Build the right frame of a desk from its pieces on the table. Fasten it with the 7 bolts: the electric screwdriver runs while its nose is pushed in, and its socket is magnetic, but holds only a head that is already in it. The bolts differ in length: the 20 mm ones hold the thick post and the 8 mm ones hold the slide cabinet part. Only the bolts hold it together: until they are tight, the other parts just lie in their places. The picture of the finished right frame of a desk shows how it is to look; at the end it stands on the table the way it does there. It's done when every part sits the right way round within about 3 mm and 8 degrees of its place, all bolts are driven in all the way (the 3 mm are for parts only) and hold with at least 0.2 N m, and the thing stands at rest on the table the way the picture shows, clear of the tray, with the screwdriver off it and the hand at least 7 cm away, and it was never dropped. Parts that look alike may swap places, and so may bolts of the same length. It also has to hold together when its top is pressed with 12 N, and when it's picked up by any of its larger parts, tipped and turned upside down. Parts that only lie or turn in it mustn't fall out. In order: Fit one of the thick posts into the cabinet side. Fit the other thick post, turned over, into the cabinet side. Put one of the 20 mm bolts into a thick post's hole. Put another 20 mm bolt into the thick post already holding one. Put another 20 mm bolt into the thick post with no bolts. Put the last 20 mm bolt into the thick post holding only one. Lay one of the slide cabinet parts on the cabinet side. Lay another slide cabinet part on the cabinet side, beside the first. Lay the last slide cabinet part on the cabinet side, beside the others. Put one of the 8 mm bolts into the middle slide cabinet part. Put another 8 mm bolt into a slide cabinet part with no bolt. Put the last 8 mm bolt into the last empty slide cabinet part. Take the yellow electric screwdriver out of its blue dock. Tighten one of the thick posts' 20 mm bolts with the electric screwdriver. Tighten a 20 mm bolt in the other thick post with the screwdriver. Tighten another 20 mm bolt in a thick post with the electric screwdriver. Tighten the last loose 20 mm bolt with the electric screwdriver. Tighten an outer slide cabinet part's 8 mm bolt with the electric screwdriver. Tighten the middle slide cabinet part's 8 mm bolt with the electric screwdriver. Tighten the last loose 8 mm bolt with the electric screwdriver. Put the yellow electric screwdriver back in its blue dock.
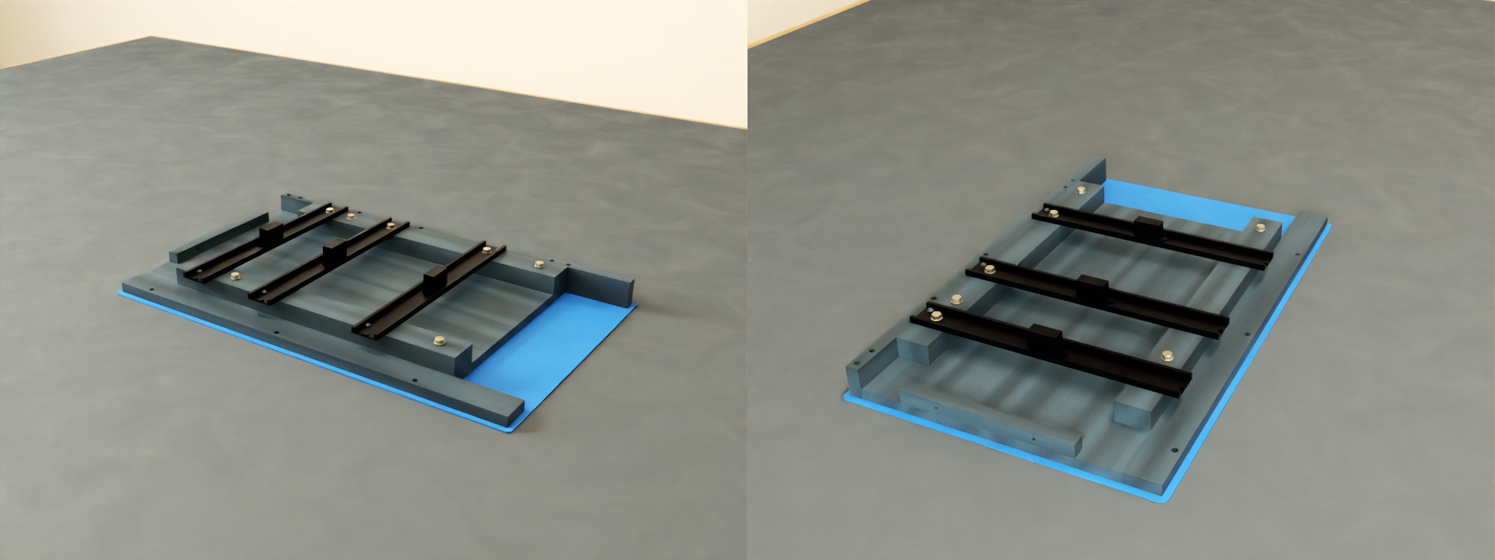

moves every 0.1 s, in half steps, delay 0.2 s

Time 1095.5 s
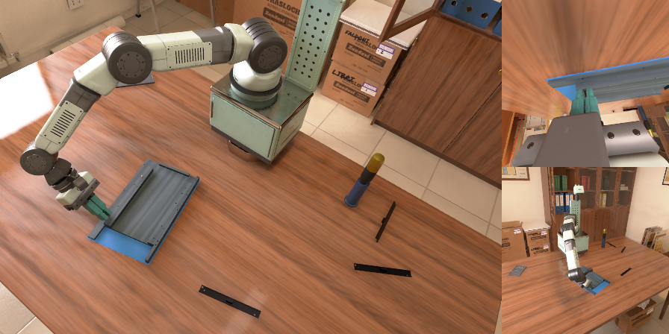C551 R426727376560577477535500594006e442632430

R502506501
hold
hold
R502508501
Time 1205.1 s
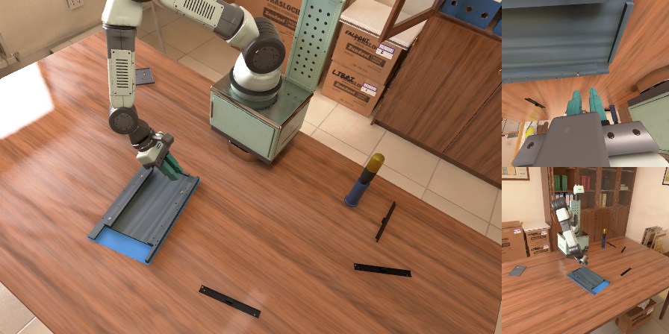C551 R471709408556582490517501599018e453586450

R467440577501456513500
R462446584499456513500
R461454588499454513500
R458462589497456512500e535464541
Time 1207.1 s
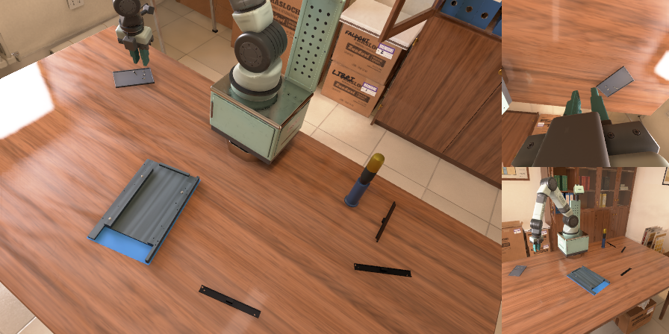C551 R429686503503599515401500515022e478565498

R460538589488456502500
R462542584487458499500
R464550580488458497500
R467556573488458497503
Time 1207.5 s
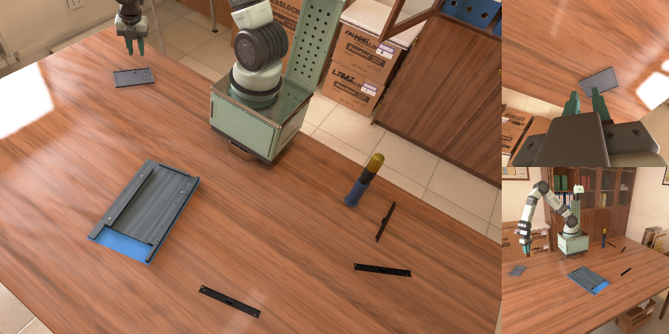C551 R421693522499600506401500484026e477577519

R471566564486458496500
R474572556487462495500
R479578545487466495497
R484582537490468493500
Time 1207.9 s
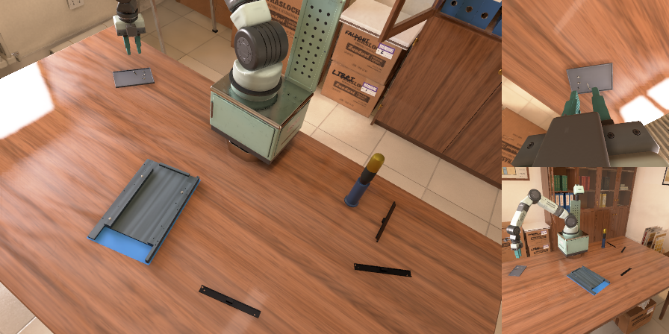C551 R414705537502600496411500455029e474596534

R491572522492476494500
R495558511495484496500
R498538506496492498500
R497522501
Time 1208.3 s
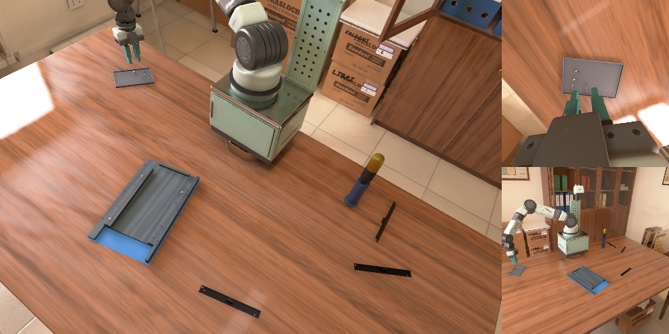C551 R412721544508599490422500438024e470614540

R497510501
hold
hold
hold
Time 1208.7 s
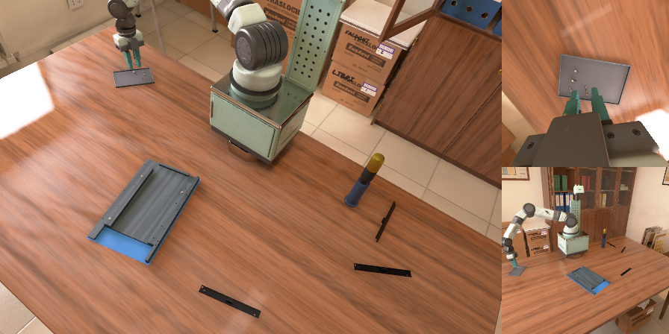C551 R411726544509599489423500436024e469617541

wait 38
R500500500500500500497
R500502500500500500496
R500506500500500500497
R502510501
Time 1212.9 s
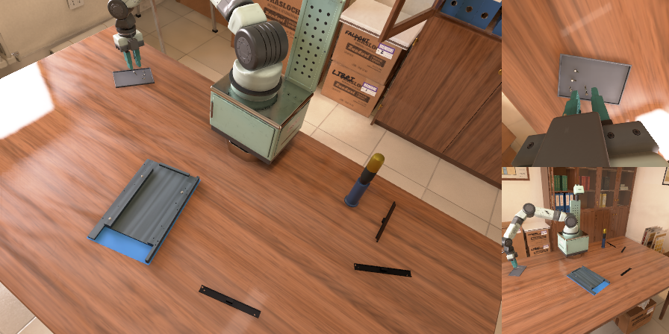C551 R411726544509599489423500436020e469616541

R502514501500500500497
R500518500
R498520499
R500520500
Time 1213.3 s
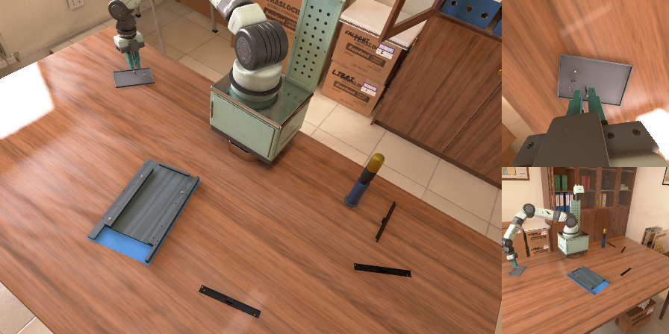C551 R411728544509599489423500436015e468618541

R500518500
R500516500
R498512499
R500508500
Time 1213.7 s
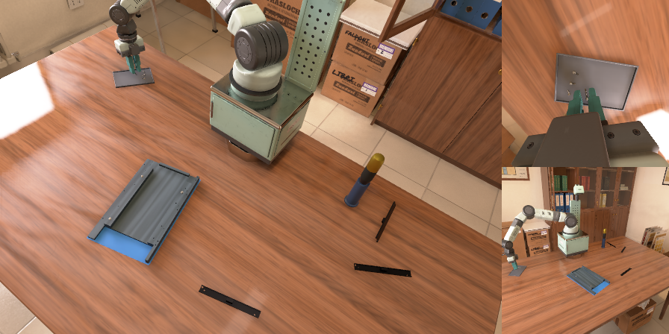C551 R411732544509599489423500436015e467621541

R500506500
R500506500
hold
hold
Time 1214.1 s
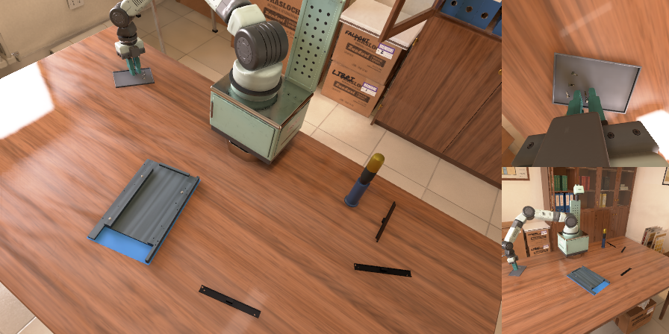C551 R411734544509599489423500436015e467622541

R500500500500500500497
R500500500500500500496
R500500500500500500508
R500500500500500500497
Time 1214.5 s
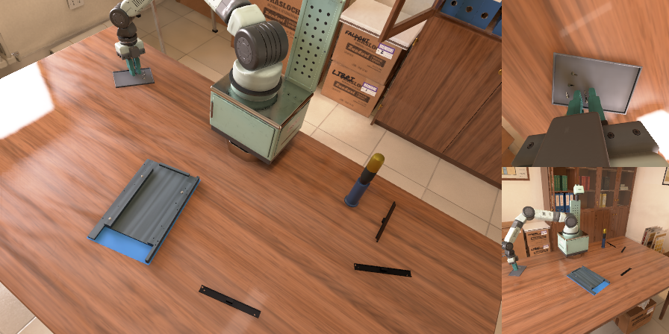C551 R411734544509599489423500436011e467622541

R500500500500500500497
hold
R500500500500500500497
hold
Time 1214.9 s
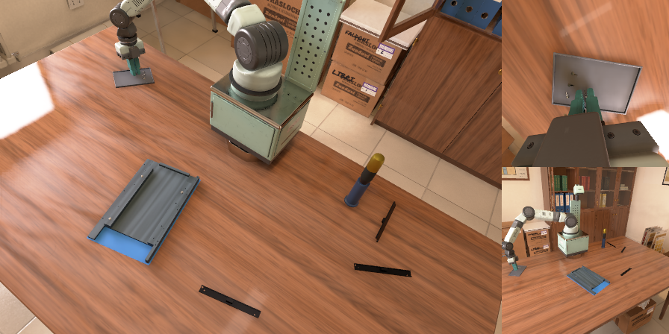C551 R411734544509599489423500436010e467622541

hold
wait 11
R500496500
R501492498500504500500
R502488494500514500500
